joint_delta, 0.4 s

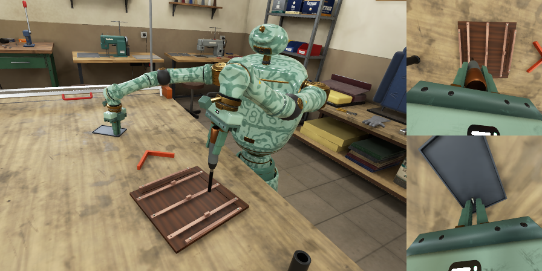R joints 87 64 -81 58 116 -96 -77, 544 -575 15, 0 0 -100, -99 -16 0, 11. L joints 104 -2 -31 37 90 -138 48, 708 103 260, 19 -10 -98, -47 -88 1, 30. Torso joints 204. Base. Camera 1234 403 598, -75 -48 -45, -57 82 8

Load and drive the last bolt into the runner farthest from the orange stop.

R499502500505500501502489 L493502501522509486513470
